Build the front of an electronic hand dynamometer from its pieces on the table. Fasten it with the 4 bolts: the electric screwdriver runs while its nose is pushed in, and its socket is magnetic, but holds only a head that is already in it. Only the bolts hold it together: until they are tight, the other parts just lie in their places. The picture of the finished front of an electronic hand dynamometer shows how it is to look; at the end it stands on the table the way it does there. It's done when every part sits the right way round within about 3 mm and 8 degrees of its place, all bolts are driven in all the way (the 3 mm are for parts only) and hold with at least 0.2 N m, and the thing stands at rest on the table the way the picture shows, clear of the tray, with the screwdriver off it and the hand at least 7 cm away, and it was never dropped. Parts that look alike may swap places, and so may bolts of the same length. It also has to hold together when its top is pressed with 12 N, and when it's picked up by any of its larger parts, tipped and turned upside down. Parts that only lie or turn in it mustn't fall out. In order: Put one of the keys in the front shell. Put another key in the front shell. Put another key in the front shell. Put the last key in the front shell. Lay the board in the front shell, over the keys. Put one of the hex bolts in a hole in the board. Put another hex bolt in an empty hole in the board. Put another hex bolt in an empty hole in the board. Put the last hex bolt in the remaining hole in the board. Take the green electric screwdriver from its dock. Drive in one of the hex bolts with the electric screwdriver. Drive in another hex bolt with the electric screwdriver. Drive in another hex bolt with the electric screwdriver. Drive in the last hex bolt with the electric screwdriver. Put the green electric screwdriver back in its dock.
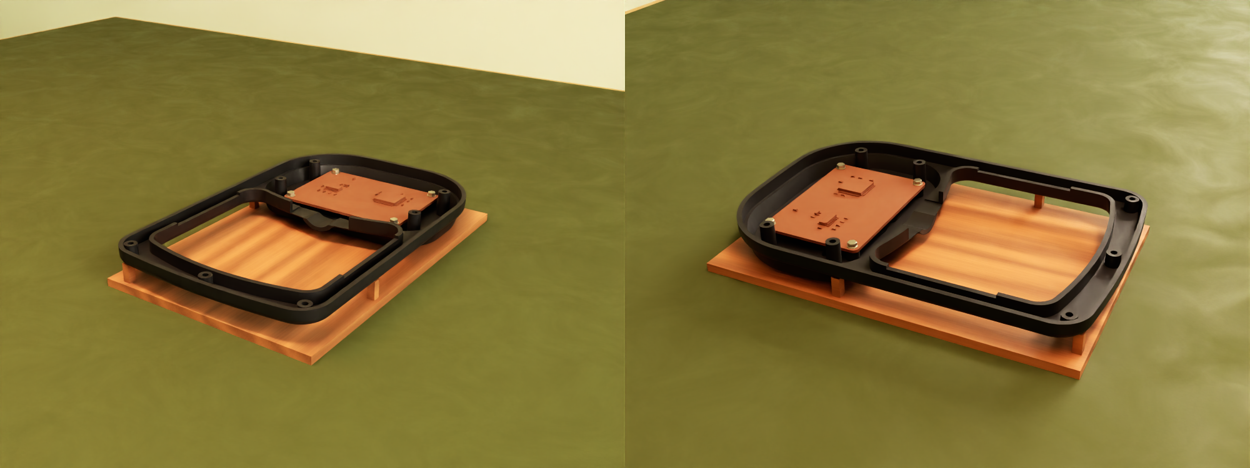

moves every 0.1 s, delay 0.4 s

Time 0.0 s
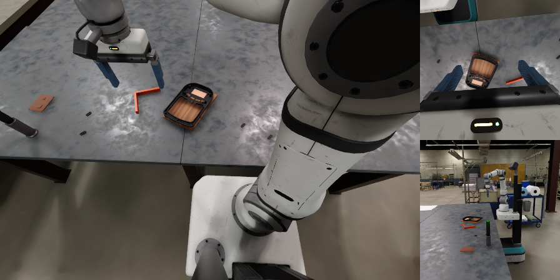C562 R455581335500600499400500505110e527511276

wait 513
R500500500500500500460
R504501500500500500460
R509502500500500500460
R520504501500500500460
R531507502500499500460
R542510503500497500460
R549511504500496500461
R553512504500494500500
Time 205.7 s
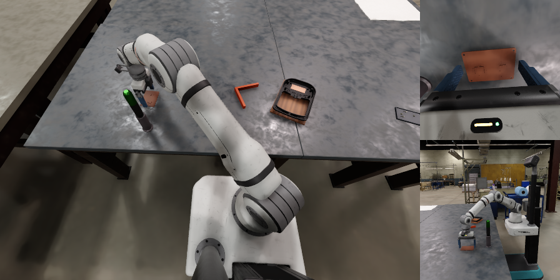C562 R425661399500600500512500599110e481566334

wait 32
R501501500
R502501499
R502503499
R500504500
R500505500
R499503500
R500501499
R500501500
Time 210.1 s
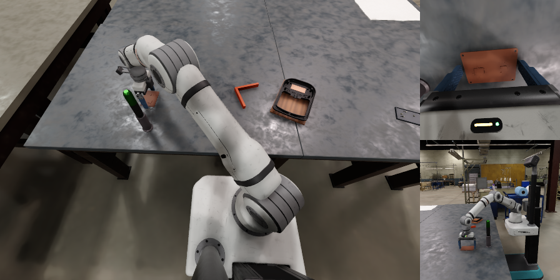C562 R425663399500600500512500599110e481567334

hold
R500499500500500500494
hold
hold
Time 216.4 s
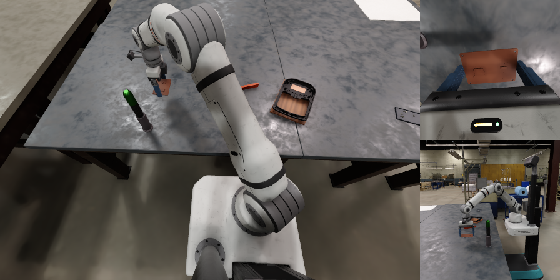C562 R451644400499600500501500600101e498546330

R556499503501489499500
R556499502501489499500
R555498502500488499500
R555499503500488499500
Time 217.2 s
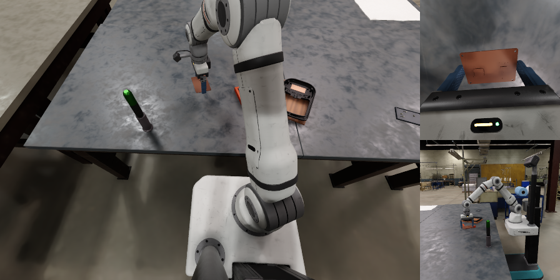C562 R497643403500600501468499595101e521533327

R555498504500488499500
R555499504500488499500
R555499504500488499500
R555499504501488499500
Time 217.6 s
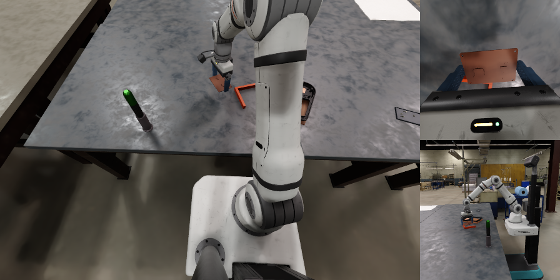C562 R523642404501600501450499587101e531531327

R555499503501488499500
R555500503500489499500
R555500503500489499500
R555500503500488499500
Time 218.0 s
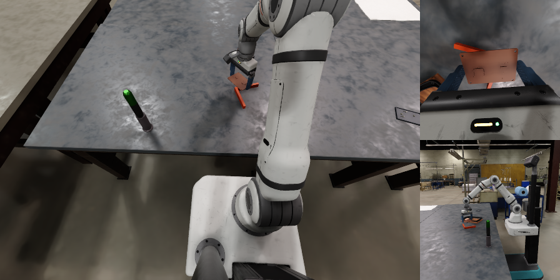C562 R543642406501600502437499578101e541531327

R555499502500488499500
R555499502500489499500
R555500503500490499500
R555501503500491499500
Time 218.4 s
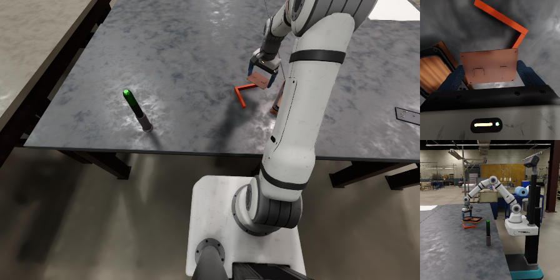C562 R566642407501600502425499566101e552533328

R555503504500493499500
R554507503500494499500
R552512503501496499500
R544519503501497499500
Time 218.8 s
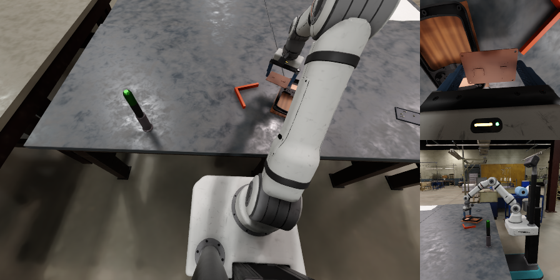C562 R589642408501600502416500554101e562537330

R533524502
R519527501
R509525501
R503518500
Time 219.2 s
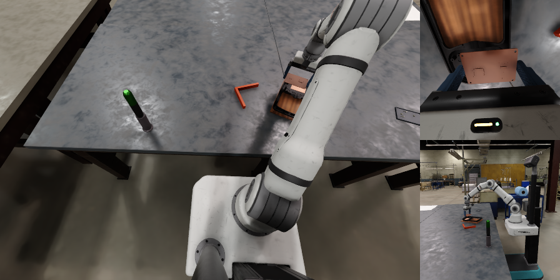C562 R611647409501600503412500548101e574544333

R501511500
hold
R499501500
hold
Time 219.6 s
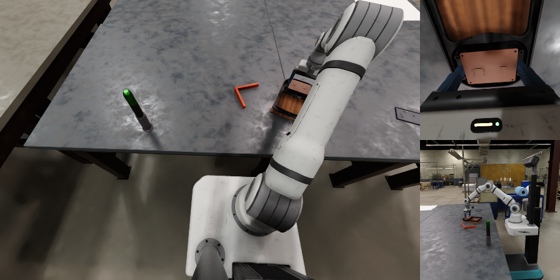C562 R616658409502600503412500548101e578550337

hold
hold
hold
hold
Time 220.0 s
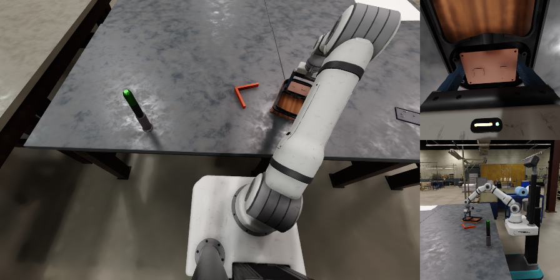C562 R616659409502600503412500548101e578551337

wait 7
R500500500
R500501500
R500502500
R500502500
R500502500
hold
R500501500
hold
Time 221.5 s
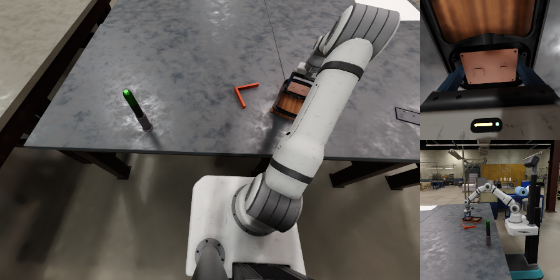C562 R616660410502600503412500548101e578551337

hold
hold
hold
hold
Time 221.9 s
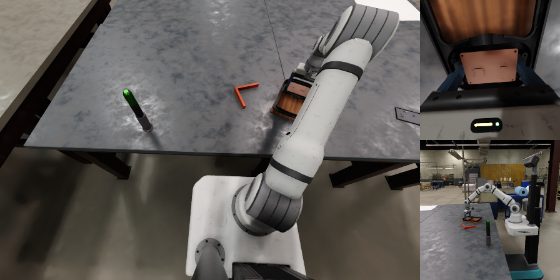C562 R616660410502600503412500548101e578552338

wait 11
R499500500500500500514
R499500500500500500507
hold
hold
hold
hold
hold
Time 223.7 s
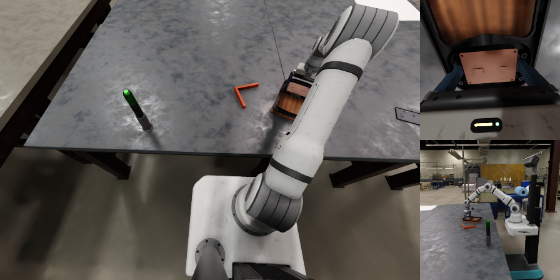C562 R616660410502600503412500548108e578552338

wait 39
R501495499
R501489499
R500477499
R499466499
R499455497499499500500
R498448494
R496446489499498500500
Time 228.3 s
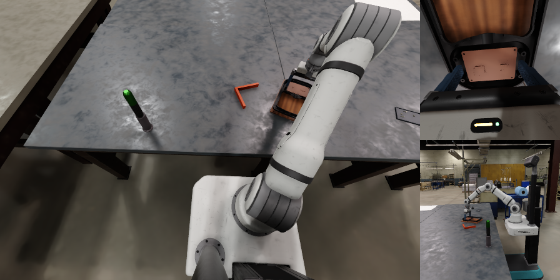C562 R616656409502600503412500548108e577549336

R493447484
R490450478499498501500
R488453473499498501500
R486459466499498501500
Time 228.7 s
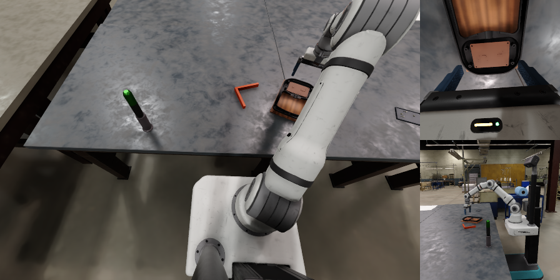C562 R615635407502600503411501546108e574540329

R484464460499498500500
R482471455499498500500
R481476452499498501500
R481481451498498501500
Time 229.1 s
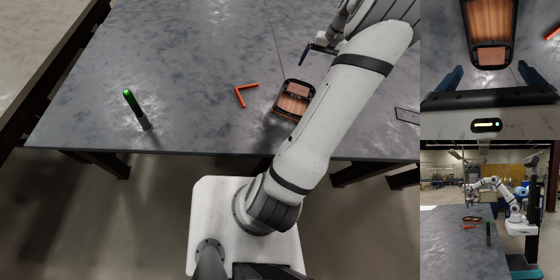C562 R610616396501600502410500544108e567528316

R481483451498498501500
R481484454499498501500
R483485458
R486488465499499500500
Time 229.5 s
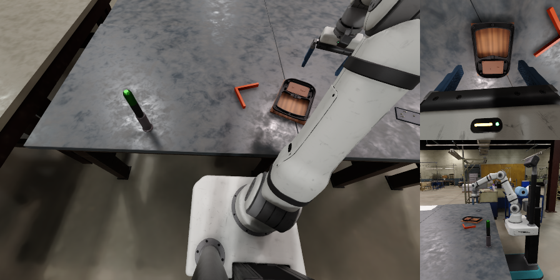C562 R602605377501600501409500541108e558517298

R489491473
R492494481
R495496488
R498499494
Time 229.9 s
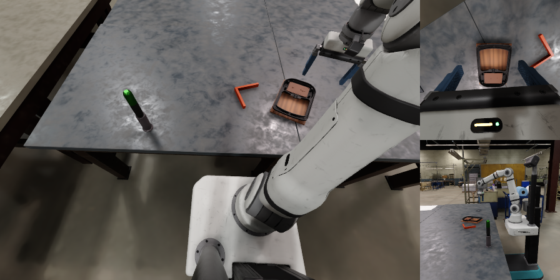C562 R595599359500600501408500539108e550512282

hold
R500500500
hold
hold
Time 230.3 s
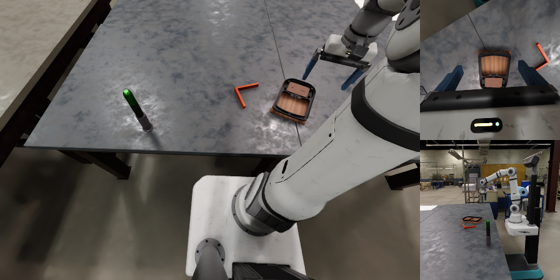C562 R592597353500600500408500539108e547511277

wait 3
R501500499 B497500496
R504500498500501500500 B492500489
R508499494500502500500 B486500477
R514499491500504500500 B479500464
R519499489500505500500 B472501451
R521500488500506500500 B465501439
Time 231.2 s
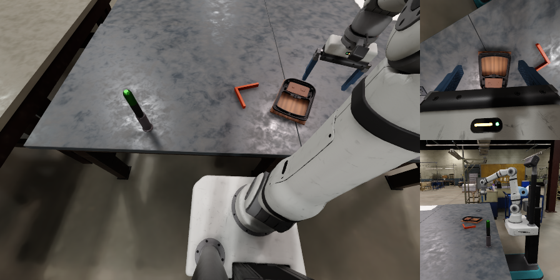C562 R593597353500600500408500539108e547511276

R522500487500506500500 B460501428
R521500487500506500500 B454502417
R521500486500506500500 B450503403
R520500485500506500500 B447504392
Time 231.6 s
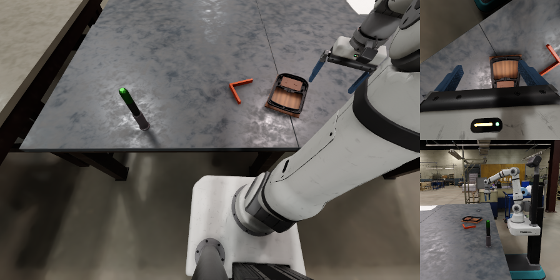C562 R599597350500600499410500544108e548511274

R519500487500505499500 B445504386
R516500490500504499500 B442507380
R509499490500503499500 B440508376
R506499493501502500500 B441508377
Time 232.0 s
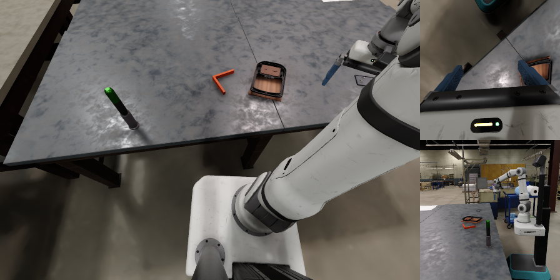C562 R608597344499600500415500552108e551511274

R505502499500501500500 B440511377
R495498499 B440513382
R489497502500499499500 B446508394
R494504512499497501500 B447512402
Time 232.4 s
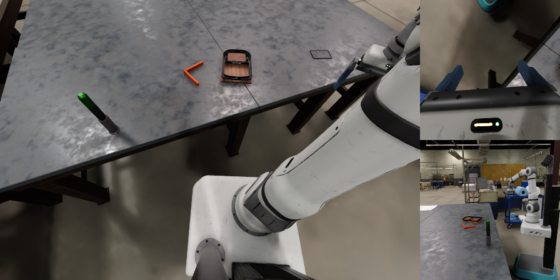C562 R614597340500600500418500557108e552511273

R478501513500495500500 B445516423
R467495512501494499500 B452508440
R480504521499493501500 B458508447
R479501516500494501500 B463511458
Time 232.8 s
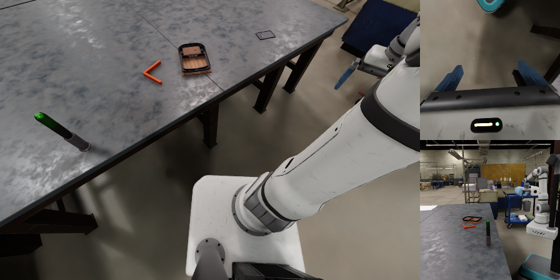C562 R611598340499600499417500556108e548511271

R476496508501495499500 B471509462
R486502510500496500500 B478509468
R486502510500496501500 B484511481
R480498508500496500500 B492511492
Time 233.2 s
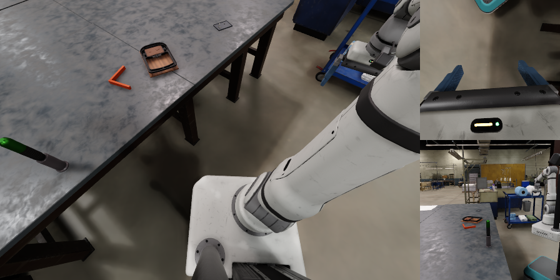C562 R603597347500600499413500549108e548511274

R482501511499495500500
R485501509500496500500 B504511500
R490500504 B510511500
R496500502500499500500 B516511497
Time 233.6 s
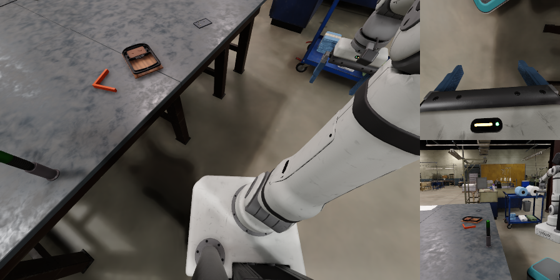C562 R596596351500600500410500543108e547511276

R501501501 B521510492
R505500499500501500500 B526510487
R508500497500502500500 B531509484
R507500497500502500500 B536509483
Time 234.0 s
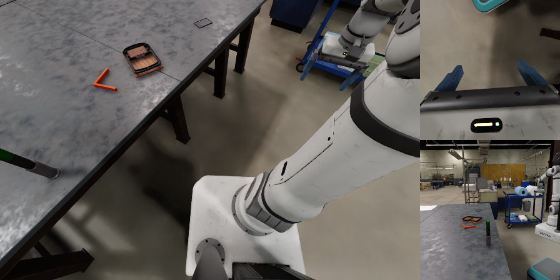C562 R590597353500600500408500540108e546511277

R505501499 B540508482
R503500499 B543507482
R502499499 B547507482
R502500499500501500500 B551506482
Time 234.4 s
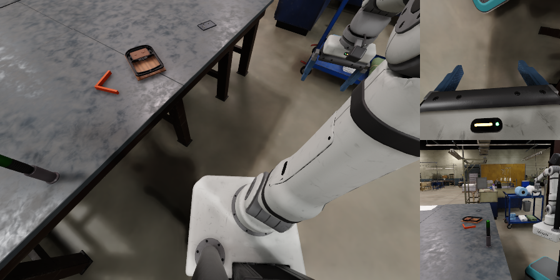C562 R592597352500600500409500540108e546511278

R502501501 B554505482
R502500500 B556505481
B558504481
R502500500 B560503481
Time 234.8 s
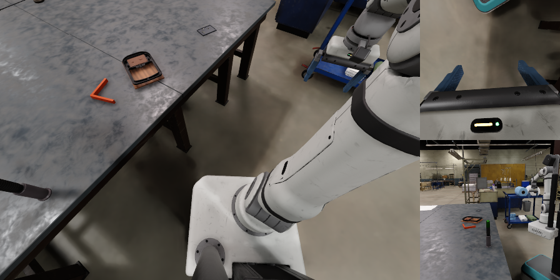C562 R593597352500600500409500541108e546511279

B562502481
R502500500 B562501481
R502499500 B562501481
R502499499 B561500481
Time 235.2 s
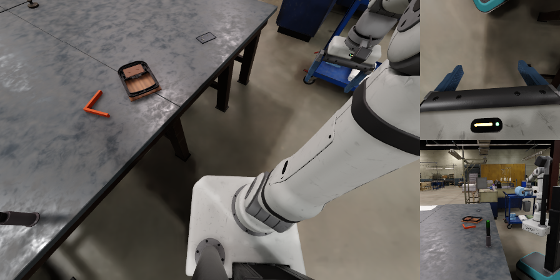C562 R594597352500600500409500542108e547511279

R502500500 B560499481
R502500500 B558498481
B556497483
R501500500500499500500 B553497486
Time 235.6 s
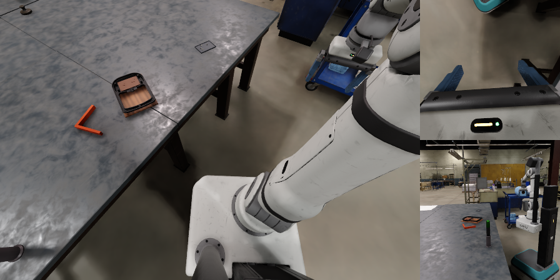C562 R595597352500600500409500542108e547511279

R499500501 B551497489
R498500502500499500500 B547496491
R498500501500499500500 B543496493
R498499501500499500500 B540496497
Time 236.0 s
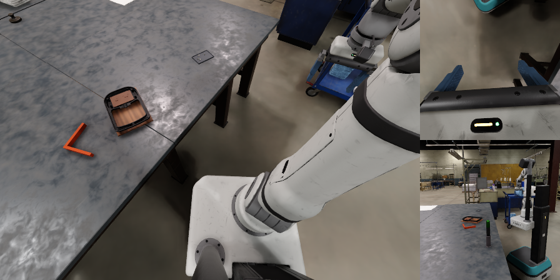C562 R596597352500600500409500542108e547511279

R496500502500499500500 B536495500
R496500503500498500500 B531495502
R496500501 B527495506
R495499502500499500500 B522495509
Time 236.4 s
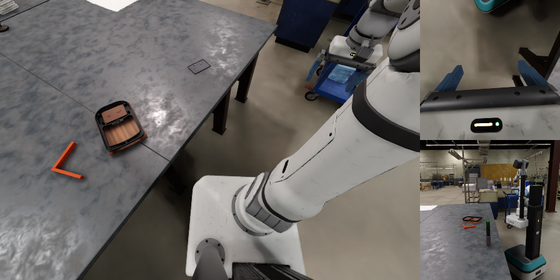C562 R595597352500600500408500540108e547511277

R495500502500499500500 B516495510
R496499501 B511495510
B507495510
R499500501500499500500 B503495512
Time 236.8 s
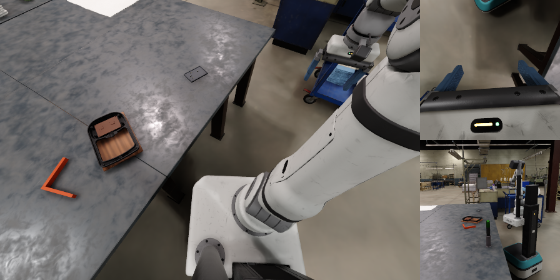C562 R593597353500600499408500538108e547511277

R497500501 B501495518
R493499502500498500500 B501496526
R489500505500497500500 B502496537
R484501507500496500500 B504496550
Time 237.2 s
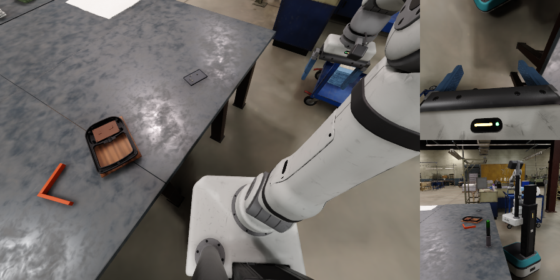C562 R592597354500600499407501537108e547511277

R482500507500495500500 B505497562
R479499509500494500500 B507497575
R478500509500494501500 B508498587
R478500508501494501500 B510499599
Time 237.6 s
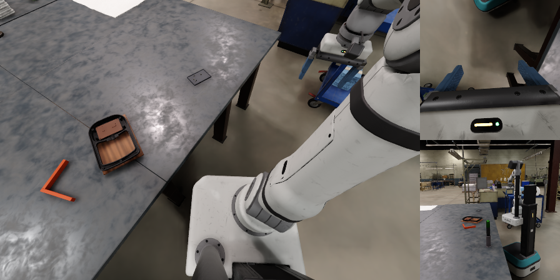C562 R589597356500600499406501534108e546511278

R477500508500495500500 B511499609
R479499506500495500500 B512500617
R482500505500495500500 B514502624
R483501505500496500500 B515503629
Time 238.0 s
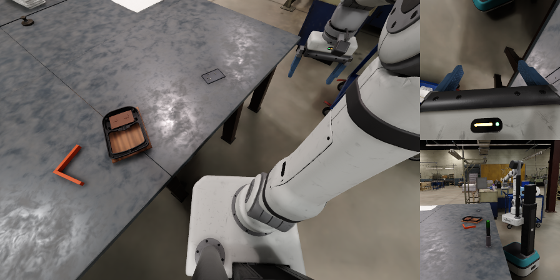C562 R580597359500600499404500526108e544511278

R487500503500497500500 B515503633
R490499500501498501500 B517507633
B516506627
R504501499500501500500 B511503619
